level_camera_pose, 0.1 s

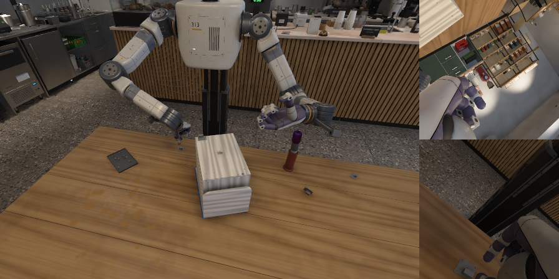R -150 647 818, 1 100 1, 17 -1 99, 7, tips 15 31 124, 15 63 125, 7 43 74, -10 40 66, -21 39 60. L 170 288 518, -64 -74 -22, 73 -67 13, 33, tips 15 -14 109, 15 -80 110, 7 -44 74, -10 -40 66, -21 -39 59. Base. Camera 712, 0 62 79, 100 0 0
R462662454501600501517499599007t500500500i500500500m500500500r500500500l500500500 L542572380436426478573433513033t500500500i500500500m500500500r500500500l500500500 B500500500

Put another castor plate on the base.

R463665454500600500517500599000t501509498i502490497m500500497r500500498l500500497 Lm500500499r500500499
